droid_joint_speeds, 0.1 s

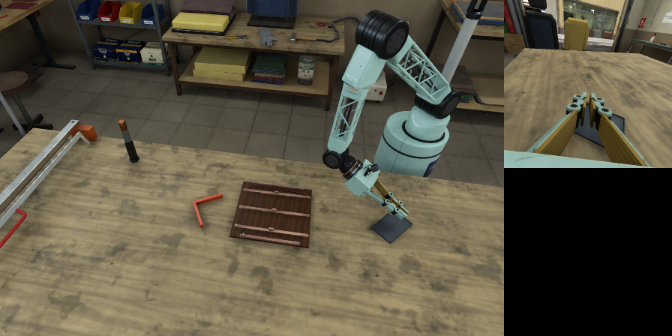R joints 104 47 128 63 65 4, 186 -513 68, 88 17 -45, 19 -98 0, 6. Torso joints 10. Base. Camera 350 -1505 1120, -50 50 -70, 71 70 0

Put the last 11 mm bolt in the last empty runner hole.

[-0.03, -0.14, -0.52, -0.82, 0.15, 0.50, 0.96, 0.000, 0.000, 0.000, 0.00]
